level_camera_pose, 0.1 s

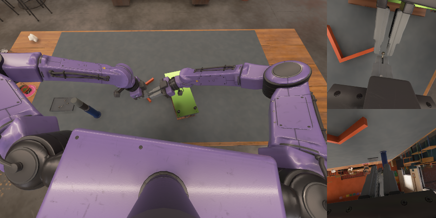R -62 589 314, -85 50 -17, 20 0 -98, 14. L -99 587 305, 32 95 6, 20 0 -98, 2. Base. Camera 724, 0 93 36, 100 0 0
R485647328415550483520500402014 L475647326532595506520500402002 B500500500

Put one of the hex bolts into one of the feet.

R484647328415550483520500402004 L475647326532595506520500402000
